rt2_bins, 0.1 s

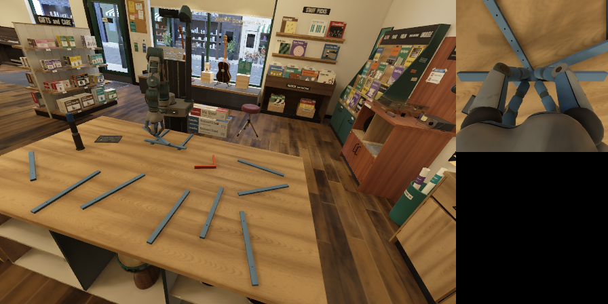R 531 92 81, -1 -4 -100, 98 20 -2, 21, tips 0 -20 157, 19 0 158, 0 20 157, -20 0 158. Base. Camera 1686 661 695, -86 -4 -51, -10 99 10

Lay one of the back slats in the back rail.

0 130 144 127 128 130 150 245 128 128 128 128 128 128 128 128 128 128 128 128 128 128 128
